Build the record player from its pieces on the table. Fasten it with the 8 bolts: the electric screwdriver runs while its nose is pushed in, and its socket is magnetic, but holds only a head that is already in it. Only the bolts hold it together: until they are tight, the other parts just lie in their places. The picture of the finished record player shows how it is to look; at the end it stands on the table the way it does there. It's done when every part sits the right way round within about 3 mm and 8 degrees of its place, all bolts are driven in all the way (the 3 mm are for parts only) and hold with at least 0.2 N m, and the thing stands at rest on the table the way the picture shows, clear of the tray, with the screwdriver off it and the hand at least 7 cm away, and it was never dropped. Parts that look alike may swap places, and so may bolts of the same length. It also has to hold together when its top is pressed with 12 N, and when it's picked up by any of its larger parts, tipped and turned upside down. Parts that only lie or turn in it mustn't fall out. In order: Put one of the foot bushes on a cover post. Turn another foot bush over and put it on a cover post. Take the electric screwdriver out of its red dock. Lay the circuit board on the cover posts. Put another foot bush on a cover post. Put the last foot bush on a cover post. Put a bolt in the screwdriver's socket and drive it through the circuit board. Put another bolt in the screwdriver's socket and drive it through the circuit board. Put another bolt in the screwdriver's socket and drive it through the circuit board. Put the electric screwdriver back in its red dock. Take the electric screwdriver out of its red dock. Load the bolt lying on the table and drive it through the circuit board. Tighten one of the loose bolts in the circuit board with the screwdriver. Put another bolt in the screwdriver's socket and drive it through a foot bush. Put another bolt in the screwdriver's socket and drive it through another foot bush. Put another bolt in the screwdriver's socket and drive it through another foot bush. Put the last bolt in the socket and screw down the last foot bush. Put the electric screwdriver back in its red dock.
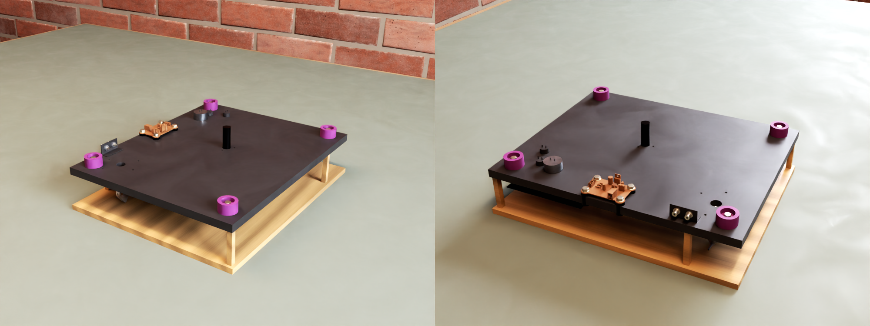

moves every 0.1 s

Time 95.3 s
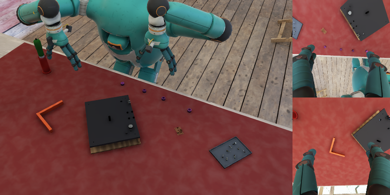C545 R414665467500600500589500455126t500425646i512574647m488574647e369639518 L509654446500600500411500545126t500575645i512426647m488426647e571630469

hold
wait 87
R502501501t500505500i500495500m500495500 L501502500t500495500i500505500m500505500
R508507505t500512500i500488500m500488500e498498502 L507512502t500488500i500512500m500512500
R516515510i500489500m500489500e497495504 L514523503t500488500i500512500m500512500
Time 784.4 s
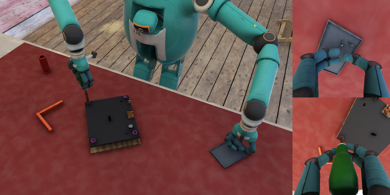C545 R433685454499600499570500428018t500482645i512519646m488516646e408600519 L593723396500600500580500440004t500511629i512490631m488490630e618642463

hold
hold
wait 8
R501499500
R501498501
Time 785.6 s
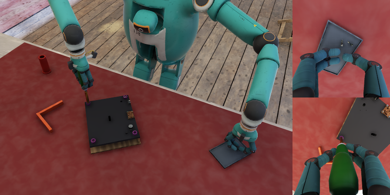C545 R434685454499600499570500428018t500482645i512519646m488516646e408601519 L593724396500600500580500440004t500511629i512490631m488490630e617642463

hold
R500499500
R501500500
hold
R500500500
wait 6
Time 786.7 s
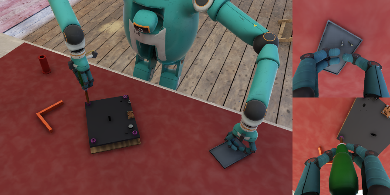C545 R434685454499600499570500428018t500482645i512519646m488516646e408601519 L593724396500600500580500440004t500511629i512490631m488490630e618642463

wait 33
R500500500
R500501500
hold
Rm500485494
hold
hold
hold
hold
hold
hold
hold
hold
hold
hold
hold
hold
hold
hold
hold
hold
hold
hold
hold
hold
hold
hold
hold
hold
Rt500523489
hold
hold
hold
hold
hold
hold
hold
hold
hold
hold
hold
hold
hold
hold
R500503500 L503502503
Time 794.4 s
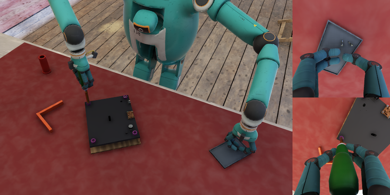C545 R434685454499600499570500428018t500482645i512519646m488516646e408601519 L594724396500600500580500440004t500511629i512490631m488490630e618642463

R500506501 L508506509500499500500
R500508501 L511508513500498500500
L511508514
R499505501 L509507510500499500500
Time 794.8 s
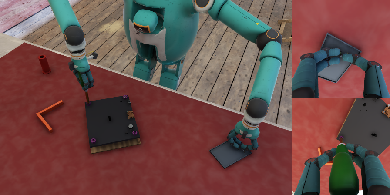C545 R434686454499600498570500428018t500482645i512519646m488516646e407601519 L598727402500600500581500442004t500511629i512490631m488490630e622641467

R499505501 L503507505
L499506501
R500506501 L499505500
L499503499
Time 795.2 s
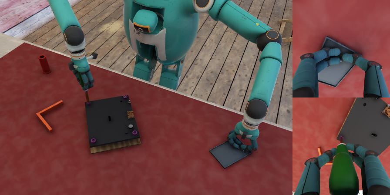C545 R434686454499600498570499428018t500482645i512519646m488516646e407601519 L599729403500600500582500442004t500511629i512490631m488490630e622642467

hold
hold
R499505501 Lt500496500i500504500m500504500
Lt500495500i500505500m500505500
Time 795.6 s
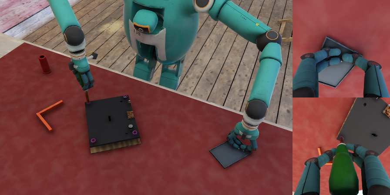C545 R434687454499600498570499428018t500482645i512519646m488516646e407601519 L598730403500600500582500442001t500509629i512491631m488492631e622642467

Li500505500
R500506501 Lt500500499i500501500m500501500
Lt500497498i500503498m500502498
Lt500494497i500505497m500505497
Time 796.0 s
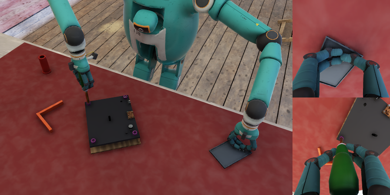C545 R434687454499600498570499428018t500482645i512519646m488516646e407602519 L598729402500600500582500442000t500506628i512495630m488495630e622642467

R499506501 Lt500493496i500506496m500506496
Lt500496498i500503498m500504498
R500506501 Li500503498
Lt500495497m500505498
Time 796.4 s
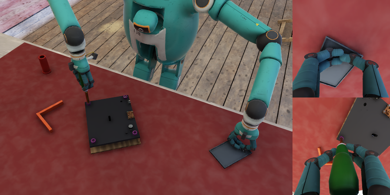C545 R434687454499600498570499428018t500482645i512519646m488516646e407602519 L598729402500600500582500442000t500505628i512497629m488496629e622642467

Li500504498
Lt500494496
R500506501 Lm500506497
L500499500i500504498
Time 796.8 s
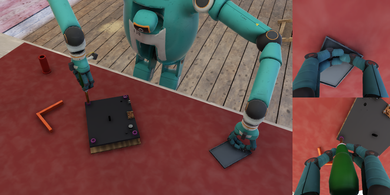C545 R434687454499600498570499428018t500482645i512519646m488516646e407602519 L598729402500600500582500442000t500505628i512497629m488496630e622642467

L500498500
L499495499
L499494499
R500506501 L499496499
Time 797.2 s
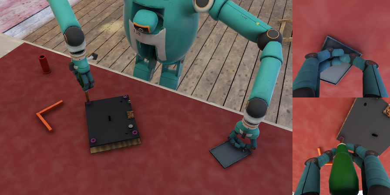C545 R434687454499600498570499428018t500482645i512519646m488516646e407602519 L598727402500600500582500442000t500505628i512497629m488496630e622641467

hold
hold
R500506501 L500500500
hold
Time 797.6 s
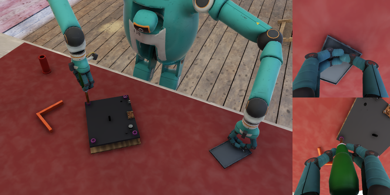C545 R434687454499600498570499428018t500482645i512519646m488516646e407602519 L598727402500600500582500442000t500505628i512497629m488496630e623641467

R499506501
hold
hold
hold
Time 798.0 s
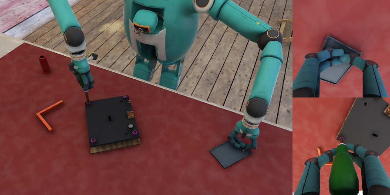C545 R434688454499600498570499428019t500482645i512519646m488516646e407602519 L598727402500600500582500442000t500505628i512497629m488496630e623641467

hold
Rm500484494
hold
hold
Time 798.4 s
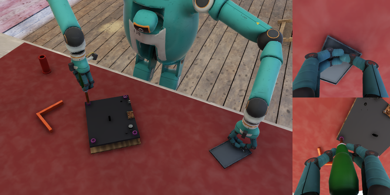C545 R434688454499600498570499428018t500482645i512519646m488516646e407602519 L598727402500600500582500442000t500505628i512497629m488496630e623641467

hold
hold
hold
hold
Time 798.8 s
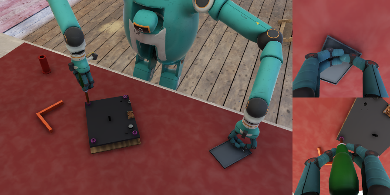C545 R434688454499600498570499428018t500482645i512519646m488516646e407602519 L598727402500600500582500442000t500505628i512497629m488496630e623641467

hold
hold
R500505500
R500501500
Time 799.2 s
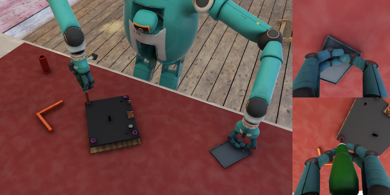C545 R434687454499600498570499428018t500482645i512519646m488516646e407602519 L598727402500600500582500442000t500505628i512497629m488496630e623641467

R501498500500498500500
R500498500500493500500e501497500
R500499500500491500500
R500499500500497500500
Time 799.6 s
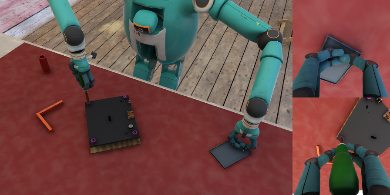C545 R434686454499600498575500434019t500482645i512519646m488516646e407601519 L598727402500600500582500442000t500505628i512497629m488496630e623640467

R500498500500502500500
R500494499
R500491499500501500500
hold
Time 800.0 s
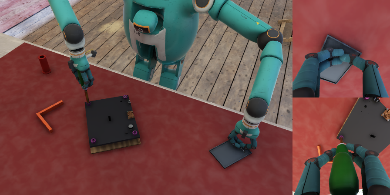C545 R434684454499600498574500432019t500482645i512519646m488516646e407600520 L598727402500600500582500442000t500505628i512497629m488496630e623640467

hold
hold
hold
hold
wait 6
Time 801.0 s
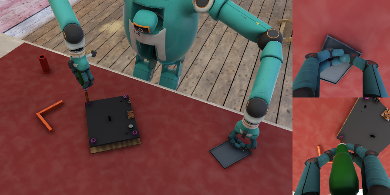C545 R434684454499600498574500432019t500482645i512519646m488516646e407600520 L598727402500600500582500442000t500505628i512497629m488496630e623640467

hold
hold
hold
Rt500522490
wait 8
L499500500500501501500
R500497500 L492498503501506505500
R502494501 L483496507501513510500
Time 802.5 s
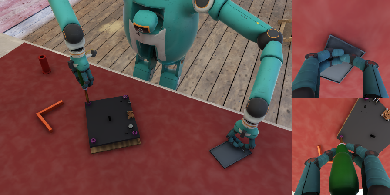C545 R434684454499600498574500432019t500482645i512519646m488516646e407600520 L595727403495600501578505437000t500505628i512497629m488496630e623641467

R508487499500499499500 L474493512500521516500
R517483497500496498500 L466492515500527521500
R531483494500493498500e513493492 L463491517498529523500
R543487491499490497500 L461492517495528524500
